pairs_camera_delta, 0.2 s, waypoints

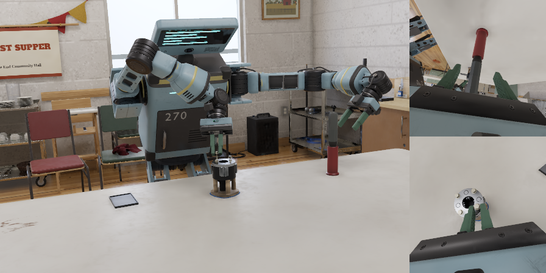R 41 52 1482, -1 89 -46, -99 5 12, 13. L 540 -44 1621, -62 78 -10, 36 17 -92, 75. Base. Camera 1247, -5 -98 -20

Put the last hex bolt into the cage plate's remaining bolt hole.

R: position x=+0 y=+4 z=+1 grip=-13 | L: position x=+0 y=+0 z=+0 | base forward=+0 left=+0 turn_left=+0.0
